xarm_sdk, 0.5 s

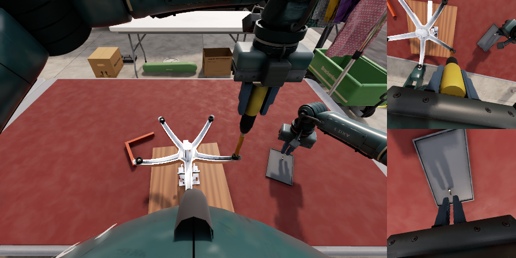R 509 -377 41, 0 0 -100, 41 91 0, 9. L 376 -122 381, -1 1 -100, -1 -100 -1, 34. Base. Head 0 47. Camera 109 0 604, 68 0 -73, 0 -100 0
right.set_servo_cartesian([509.5, -377.2, 41.0, -179.9, -0.2, 155.9])
right.set_gripper_position(66)
left.set_servo_cartesian([376.4, -121.8, 380.7, -179.5, 0.6, -0.5])
left.set_gripper_position(263)
base.move(0.0, 0.0, 0.0)
head.move(0.1, 47.1)

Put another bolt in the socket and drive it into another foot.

right.set_servo_cartesian([509.5, -377.2, 41.1, -179.9, -0.2, 155.9])
right.set_gripper_position(72)
left.set_servo_cartesian([376.6, -121.7, 381.7, -179.6, 0.5, -0.5])
left.set_gripper_position(0)
base.move(0.0, 0.1, 0.0)
